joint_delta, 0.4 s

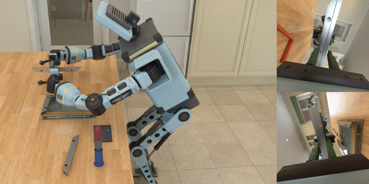R joints 91 29 -49 60 -38 70 6, 644 -101 178, 0 100 0, 0 0 -100, 23. L joints 93 17 -60 69 -40 48 9, 610 -73 178, 0 -100 1, 0 1 100, 31. Torso joints 331. Base. Camera 345 1801 1043, -12 -87 -48, -99 12 4

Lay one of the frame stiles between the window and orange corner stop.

R500500500500500500500477 L500500500500500500500469 B500500500
